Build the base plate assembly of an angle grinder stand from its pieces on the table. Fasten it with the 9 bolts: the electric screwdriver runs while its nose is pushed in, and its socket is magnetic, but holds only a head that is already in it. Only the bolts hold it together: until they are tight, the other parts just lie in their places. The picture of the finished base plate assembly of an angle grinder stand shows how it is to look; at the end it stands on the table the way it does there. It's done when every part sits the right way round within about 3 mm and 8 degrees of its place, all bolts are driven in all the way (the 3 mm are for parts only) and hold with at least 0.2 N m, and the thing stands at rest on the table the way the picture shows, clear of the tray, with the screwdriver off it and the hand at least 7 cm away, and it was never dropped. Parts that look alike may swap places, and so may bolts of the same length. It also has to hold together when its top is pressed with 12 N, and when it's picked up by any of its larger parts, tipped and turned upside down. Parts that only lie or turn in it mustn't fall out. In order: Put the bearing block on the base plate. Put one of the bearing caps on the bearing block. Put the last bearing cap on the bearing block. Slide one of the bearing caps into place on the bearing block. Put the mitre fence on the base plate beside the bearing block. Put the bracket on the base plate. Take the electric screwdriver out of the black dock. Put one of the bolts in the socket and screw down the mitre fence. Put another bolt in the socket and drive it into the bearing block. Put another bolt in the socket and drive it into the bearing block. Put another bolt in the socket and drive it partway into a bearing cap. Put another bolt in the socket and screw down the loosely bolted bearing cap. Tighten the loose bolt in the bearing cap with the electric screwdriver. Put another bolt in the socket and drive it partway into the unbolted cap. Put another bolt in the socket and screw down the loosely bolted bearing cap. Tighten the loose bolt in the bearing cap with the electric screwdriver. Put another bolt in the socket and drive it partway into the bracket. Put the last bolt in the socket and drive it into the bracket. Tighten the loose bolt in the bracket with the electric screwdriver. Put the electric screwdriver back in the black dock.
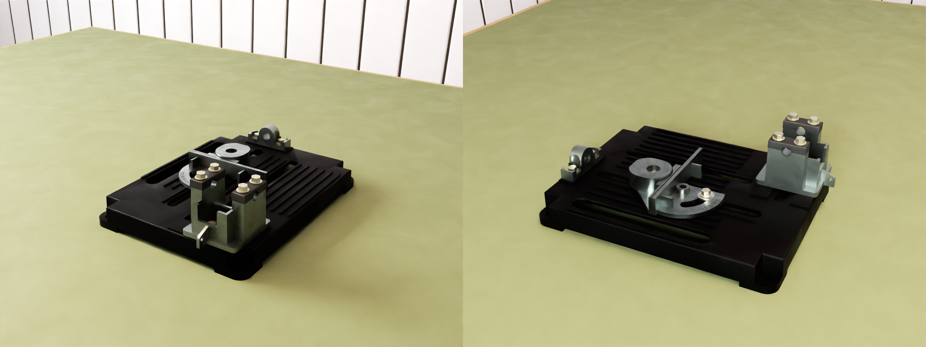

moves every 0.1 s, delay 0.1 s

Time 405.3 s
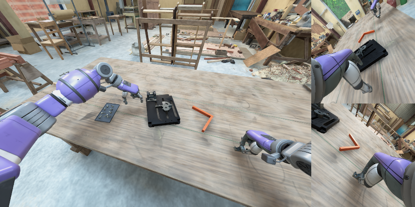C545 R590610295501600500515500599001t516534624i516556626m507545563r490543556e617554201 L467603357502600503401503487051t515498625i515409625m507456575r490460566e406561293 E518545

R454490524501495499500
R455491525501495499500
R456492524500496500500e481523543
R455492524500496500500
R455491524500496499500
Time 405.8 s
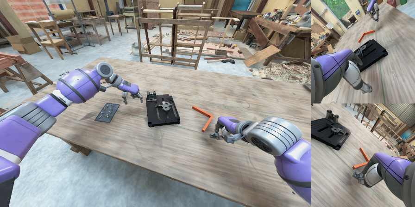C545 R566605308502600501507499600001t516534624i516556626m507545563r490543556e608571221 L467603357502600503401503487051t515498625i515409625m507456575r490460566e406561293 E518545

R456491524500495499500
R456493524501495500500
R455495525501496500500
R455497524500496500500e469503538
R454499524500495500500
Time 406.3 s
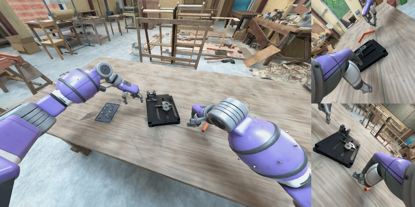C545 R542601322503600501499499600001t516535624i516556626m507545563r490543556e593578244 L467603357502600503401503487051t515498625i515409625m507456575r490460566e406561293 E518545

R455503524501494499500
R458507524501494499500
R467511519501496500500
R475515513501497500500
R487517506501498500500
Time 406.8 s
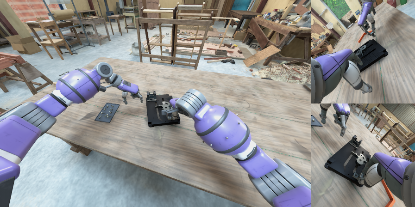C545 R520605333504600501490499600001t516535624i516556626m507545563r490543556e576579259 L467603357502600503401503487051t515498625i515409625m507456575r490460566e406561293 E518545

R496517502
R500513500
hold
hold
hold
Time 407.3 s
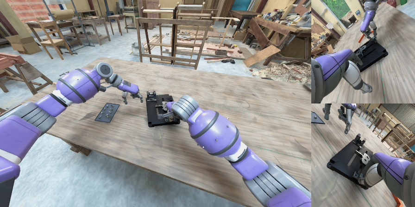C545 R518611334504600502489498599001t516535624i516556626m507545563r490543556e573581259 L467603357503600503401503487051t515498625i515409625m507456575r490460566e406561293 E518545

hold
hold
Rt500511496
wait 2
Rt501511497
hold
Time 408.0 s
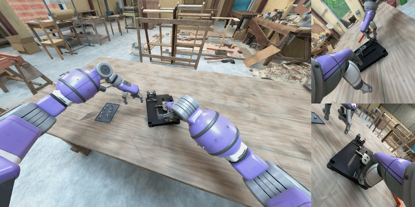C545 R518611334504600502489498599001t515535624i516556626m507545563r490543556e573581259 L467603357503600503401503487051t515498625i515409625m507456575r490460566e406561293 E518545

hold
hold
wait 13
Rt502511496
hold
hold
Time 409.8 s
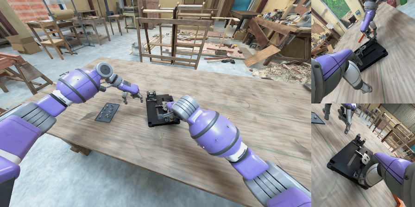C545 R518611334504600502489498599001t515535624i516556626m507545563r490543556e573581259 L467603357503600503401503487051t515498625i515409625m507456575r490460566e406561293 E518545

Rt501511497
hold
hold
hold
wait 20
R498501502500499501500
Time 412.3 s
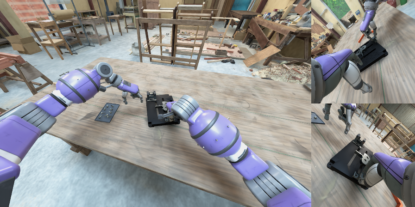C545 R518611334504600502489498599001t516535624i516556626m507545563r490543556e573581259 L467603357503600503401503487051t515498625i515409625m507456575r490460566e406561293 E518545

R496504504500499502500
R496506503
R498507501
R500505500
hold
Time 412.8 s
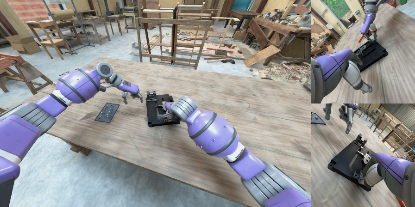C545 R517613335502600502488498599001t516535624i516556626m507545563r490543556e572582259 L467603357503600503401503487051t515498625i515409625m507456575r490460566e406561293 E518545

hold
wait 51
R500501500
R501502500
hold
hold
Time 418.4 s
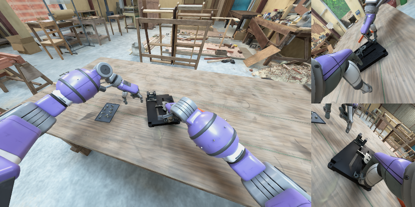C545 R517614335502600502488498599000t516535624i516555625m507545563r490543556e572582258 L467603357503600503401503487051t515498625i515409625m507456575r490460566e406561293 E518545

Rt501511497
hold
hold
Rt500506498i501494498
Rt500501500i500498500
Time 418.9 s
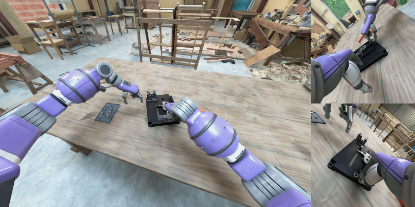C545 R517614335502600502488498599000t516537624i516554625m507545563r490543556e572582258 L467603357503600503401503487051t515498625i515409625m507456575r490460566e406561293 E518545

Rt500499500i500501500
Rt500499500i500501500
Rt500498499i500502499
hold
Rt501498500i500502500
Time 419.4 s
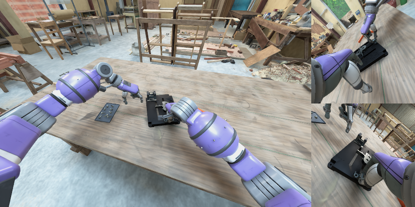C545 R517614335502600502488498599002t515534624i516557625m507545563r490543556e572582258 L467603357503600503401503487051t515498625i515409625m507456575r490460566e406561293 E518545

Ri500501500
Rt500496500i499505500m500500502r500499502
Rt499498500i499505500m500499506r500499505
Rt499498500m500499507r500498507
Rm500500503r500498506
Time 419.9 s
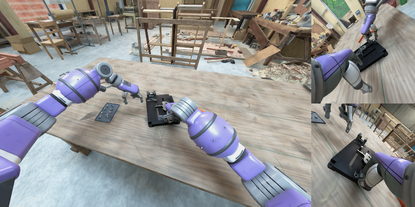C545 R517614335502600502488498599008t515531624i515562625m507544567r490542559e572582258 L467603357503600503401503487051t515498625i515409625m507456575r490460566e406561293 E518545

Ri500501500m499500502r500499505
Rm499500502
hold
Rm500500502r500500501
Rm500500502
Rm500500502
R500499500t500498500i500502500m500500502e503496502
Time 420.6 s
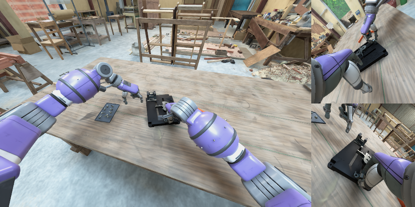C545 R517614335502600502488498599009t515530624i515564625m506543572r490540566e572582258 L467603357503600503401503487051t515498625i515409625m507456575r490460566e406561293 E518545

R500494499
R500489499
R500485499
R500481500
R500479500
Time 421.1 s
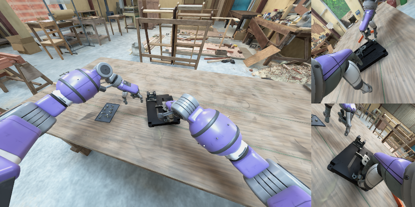C545 R517609335502600502488498599012t515528624i515566625m506544574r490540566e573580260 L467603357503600503401503487051t515498625i515409625m507456575r490460566e406561293 E518545

R499481500499499500500
R500488501
R500496500
hold
hold
hold
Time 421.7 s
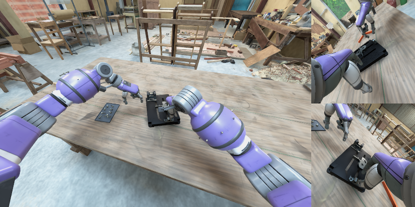C545 R517602335502600502487499599012t515528624i515566625m506544574r490540566e573577262 L467603357503600503401503487051t515498625i515409625m507456575r490460566e406562293 E518545

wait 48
E497499
E483495
E456488
E423480
E392472
E368466
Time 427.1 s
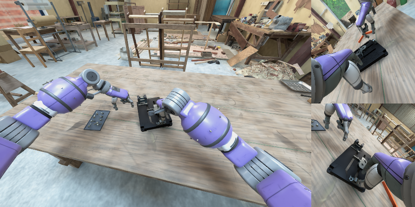C544 R506606337502600502478499597012t515528624i515566625m506544574r490540566e569581270 L454607355502600503403503477051t515498625i515409625m507456575r490460566e400565284 E509543

E353462
E349460
E357462
E375467
E402475
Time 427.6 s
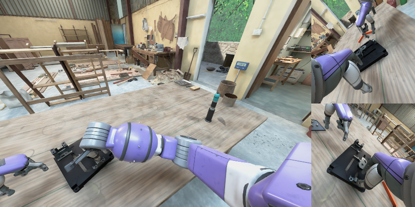C533 R435607313500600502419499559012t515528624i515566625m506544574r490540566e526582304 L384608292500600504441503419051t515498625i515409625m507456575r490460566e389566203 E466532

E438484
hold
hold
hold
hold
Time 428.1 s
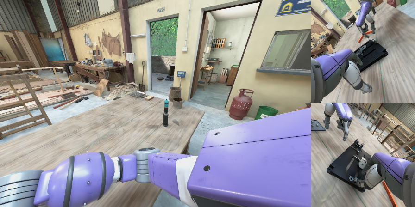C527 R405613279499600502402499521012t515528624i515566625m506544574r490540566e492588308 L367614239498600503480503402051t515498625i515409625m507456575r490460566e409572160 E446526

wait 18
Rt503501501
Rt523510499i501504497m500502507r500500503
Rt544528488i503509491m499510519r499503512
Rt547546472i506512484m498525530r498516525
Rt525555459i504511486m499535527r497532533
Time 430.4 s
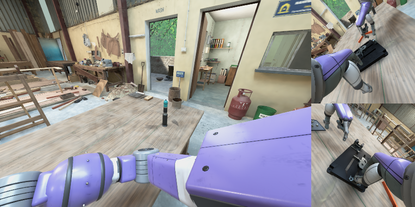C527 R405613278499600502402499520004t540538623i517569621m505546583r490540571e492588308 L367614238498600503480503402051t515498625i515409625m507456575r490460566e409572159 E446526

Rt505540468i502507490m500528516r498532525
Rt500519482i502504495m500516506
Rt497508493m500507502r499510503
Rt497504498r500504501
Rt496502501
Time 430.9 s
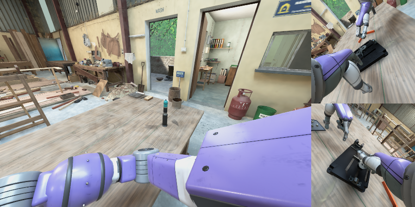C527 R405613278499600502402499520000t568593580i522580605m505583611r487576605e492588308 L367614238498600503480503402051t515498625i515409625m507456575r490460566e409572159 E446526

Rt498501500
hold
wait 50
R500499501500501501500
R505493508498503503500
R512487517496505506500
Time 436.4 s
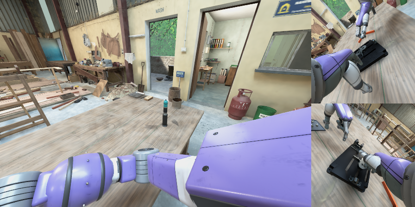C527 R405613278499600502402498520000t564596580i523580605m505584611r487578606e492588308 L367614238498600503480503402051t515498625i515409625m507456575r490460566e409572159 E446526

R520480525494507509500
R525473531492509511500
R528471534491510512500
R529472535491511512500e545498521
R531472537491511512500
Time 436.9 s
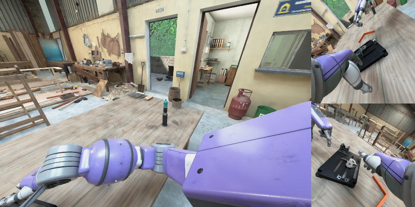C527 R415601291480598492408484535000t564596580i523580605m505584611r487578606e509590317 L367614238498600503480503402051t515498625i515409625m507456575r490460566e409572159 E446526

R531473539492510512500
R531475538492510511500
R532475539492510511500
R532476539492509511500
R532476539492509511500
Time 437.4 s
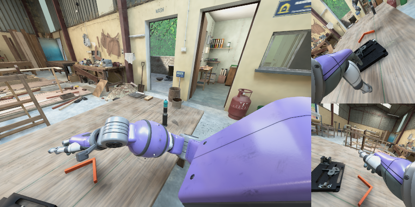C527 R431586312457589484421472555000t564596580i523580605m505584611r487578606e536586324 L367614238498600503480503402051t515498625i515409625m507456575r490460566e409572159 E446526

R533478538492510511500
R534479539493510511500
R533481539493509511500
R533481540493509511500
R533483540493509510500
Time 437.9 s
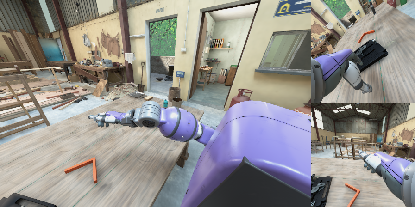C527 R449573332436575481439466571000t564596580i523581605m505584611r487578606e563577323 L367614238498600503480503402051t515498625i515409625m507456575r490460566e409572159 E446526

R533485540493509510500
R534486541493509510500
R536487542493509510500
R535488540493509510500
R535489540493509510500
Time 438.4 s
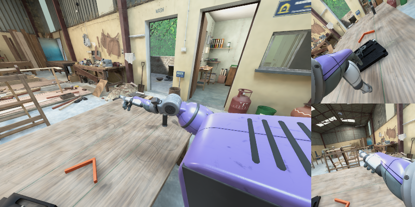C527 R467564354420558484458466584000t564596580i523581605m505584611r487578606e576578314 L367614238498600503480503402051t515498625i515409625m507456575r490460566e409572159 E446526

R535491540494508509500
R535492540494508509500
R533492540493508509500
R534492542493508510500
R534495541494508509500
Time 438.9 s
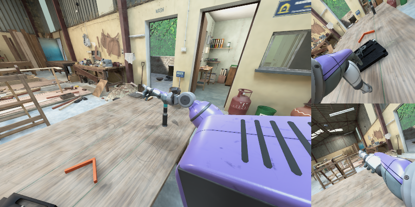C527 R485558375409541490477471593000t564596580i523581605m505584611r487578606e578582309 L367614238498600503480503402051t515498625i515409625m507456575r490460566e409572159 E446526

R535497542494509509500
R534498542494509509500
R534500542494508509500
R533502541494508509500
R533506540494508509500
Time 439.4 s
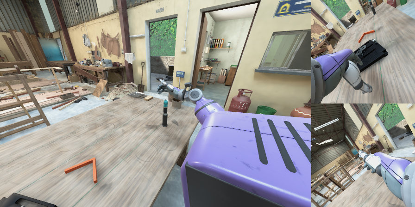C527 R504556398403524500495480598000t564596580i523581605m505584611r487578606e574583312 L367614238498600503480503402051t515498625i515409625m507456575r490460566e409572159 E446526

R532511540494508509500
R531515540494508509500
R529522539494508508500
R526530537494508508500
R518540530495507507500
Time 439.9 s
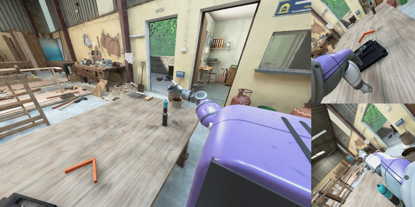C527 R521562420401508512511492599000t564596580i523581605m505584611r487578606e567581319 L367614238498600503480503402051t515498625i515409625m507456575r490460566e409572159 E446526

R508546521496506505500
R496542510
R488532502498502501500
R483518497499501500500
R482507495
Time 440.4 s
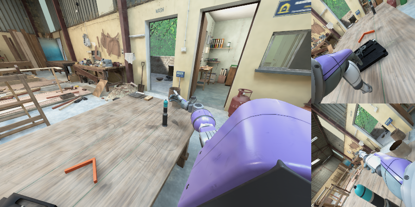C527 R523582429402500519519500598000t564596580i523581605m505584611r487578606e555582324 L367614238498600503480503402051t515498625i515409625m507456575r490460566e409572159 E446526

R488501497
R496501499
hold
hold
hold
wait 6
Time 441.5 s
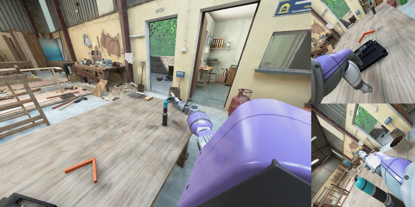C527 R519584428402501519519500598000t564596580i523581605m505584611r487578606e554585322 L367614238498600503480503402051t515498625i515409625m507456575r490460566e409572159 E446526

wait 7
R499500499
R494500496
R489500493
R485500491
R484500491
R484501492
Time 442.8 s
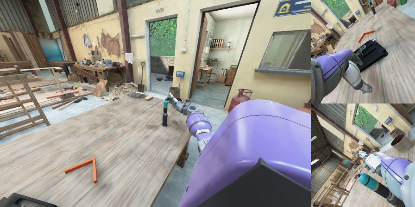C527 R515584426402501520520499598000t564596580i523581605m505584611r487578606e554588319 L367614238498600503480503402051t515498625i515409625m507456575r490460566e409572159 E446526

R486501493
R488500495e502504496
R489500496
R490500497
R490500498
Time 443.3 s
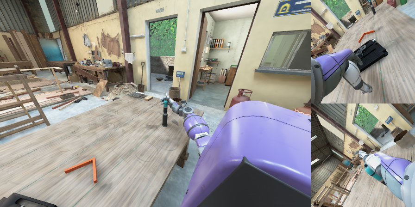C527 R507584422402501520520499598000t564596580i523581605m505584611r487578606e555592316 L367614238498600503480503402051t515498625i515409625m507456575r490460566e409572159 E446526

R493500499
hold
hold
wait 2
Ri500495498m500495497r500495498
Ri500487493m500486492r501487492
